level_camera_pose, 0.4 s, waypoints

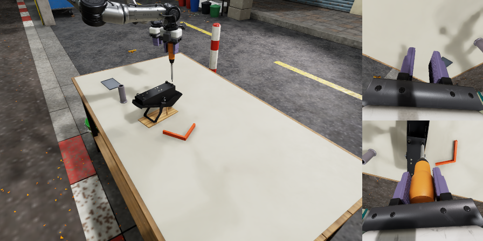R -48 414 1124, 0 100 1, 89 0 -46, 37. L -151 501 1491, 1 100 0, -47 1 -88, 28. Base. Camera 788, 0 61 80, 100 0 0
R488603531500600501589500454037 L462625623501600500453501412028 B500500500

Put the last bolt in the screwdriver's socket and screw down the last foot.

R488605531500600501589500454000
